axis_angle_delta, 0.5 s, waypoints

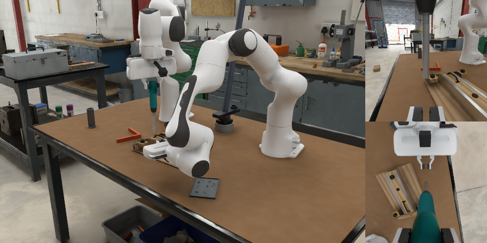R 561 79 363, 0 0 -100, 97 -26 0, 35. L 575 134 140, -24 -97 0, -97 24 0, 8. Camera 1456 1135 686, -67 -67 -33, -70 71 -1

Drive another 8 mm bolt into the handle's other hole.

right position: 0.0 0.0 0.1; gripper: 0.0
left position: 0.1 0.8 0.0; rotation: -0.82 0.29 -0.50 0.2; gripper: 0.9
